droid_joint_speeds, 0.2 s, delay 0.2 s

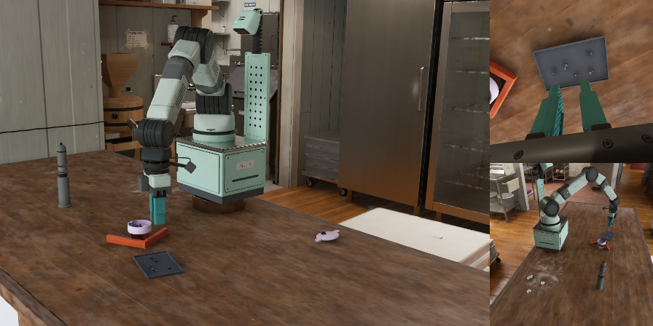R joints -41 54 -9 85 11 43 46, 457 296 132, 0 0 -100, 31 95 0, 24. Camera 1214 1442 597, -66 -71 -23, -74 68 1

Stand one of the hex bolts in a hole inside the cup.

[-0.03, 0.06, -0.03, 0.01, 0.06, -0.06, 0.14, 0.74]
